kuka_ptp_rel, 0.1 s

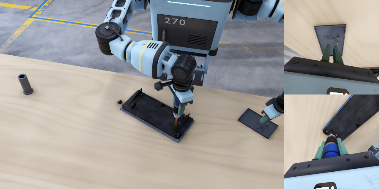R joints 102 7 -87 84 -99 90 -47, 479 30 160, -1 1 -100, -83 -55 1, 35. L joints 87 76 -91 107 91 -72 -110, 362 399 49, -19 -17 -97, 67 -74 0, 12. Torso joints 446. Base. Camera 1185 43 959, -67 -15 -72, -23 97 1

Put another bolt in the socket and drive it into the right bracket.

R: PTP_REL {A1 -0.13, A2 0.00, A3 -0.09, A4 -0.03, A5 -0.11, A6 -0.12, A7 -0.02}
R: GRIP(25.1)
